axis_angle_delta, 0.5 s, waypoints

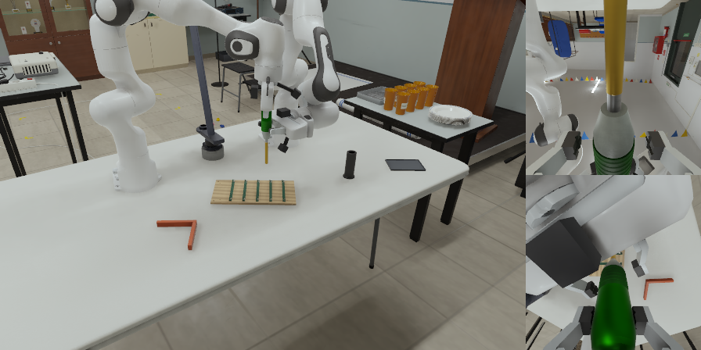R 429 -1 345, -3 -5 -100, 82 -57 0, 36. L 431 3 288, -8 -100 0, 100 -8 0, 64. Camera 1429 -676 786, -73 48 -49, 55 83 0

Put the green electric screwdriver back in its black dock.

right position: 0.0 0.0 0.1; gripper: 0.0
left position: 0.0 0.0 0.0; gripper: 1.9
